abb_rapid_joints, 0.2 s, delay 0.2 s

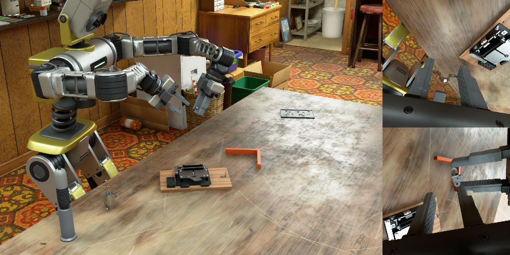R joints 99 24 -100 129 -134 64 -7, 394 56 221, 56 48 -68, 56 38 73, 32. L joints 90 30 -87 79 -64 98 92, 441 102 200, -39 -23 -89, 63 -77 -8, 35. Torso joints 378. Base. Camera 986 -1554 853, -30 87 -38, 95 32 -2
T_ROB_R: MoveAbsJ [99.0,23.6,-99.8,128.6,-134.3,63.9,-6.8], vmax, fine, tool0;
T_ROB_R: g_MoveTo 31.8;
T_ROB_L: MoveAbsJ [89.9,29.9,-86.9,78.9,-64.3,97.6,91.6], vmax, fine, tool0;
T_ROB_L: g_MoveTo 34.8;
Set_torso [377.5];
Set_base [0.0,0.0,0.0];

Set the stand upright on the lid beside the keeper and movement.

T_ROB_R: MoveAbsJ [97.1,21.7,-100.8,125.2,-136.3,62.6,-7.3], vmax, fine, tool0;
T_ROB_L: MoveAbsJ [88.0,29.5,-86.6,81.2,-64.2,95.0,91.7], vmax, fine, tool0;
T_ROB_L: g_MoveTo 0.0;
